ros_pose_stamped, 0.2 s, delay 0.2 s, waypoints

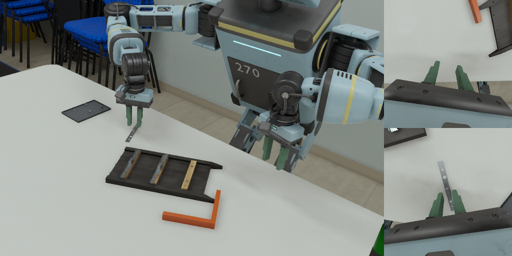R 426 -273 794, 0 0 -100, 47 -88 0, 22. L 402 226 878, -1 0 -100, -24 -97 0, 40. Base. Camera 1244 572 1461, -70 -51 -50, -63 77 8
right_pose: {position: {x: 0.4264, y: -0.2733, z: 0.7944}, orientation: {x: 0.970, y: 0.245, z: -0.001, w: 0.001}}
right_gripper: {position: 0.0220}
left_pose: {position: {x: 0.4024, y: 0.2263, z: 0.8778}, orientation: {x: -0.992, y: 0.123, z: 0.003, w: 0.001}}
left_gripper: {position: 0.0400}
base: {forward: 0.0000, left: 0.0000, turn_left: 0.000}

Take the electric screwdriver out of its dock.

right_pose: {position: {x: 0.4274, y: -0.2733, z: 0.8449}, orientation: {x: 0.970, y: 0.243, z: -0.002, w: 0.002}}
left_pose: {position: {x: 0.4030, y: 0.2262, z: 0.8779}, orientation: {x: -0.992, y: 0.127, z: 0.002, w: -0.002}}
base: {forward: -0.0002, left: 0.0005, turn_left: 0.000}
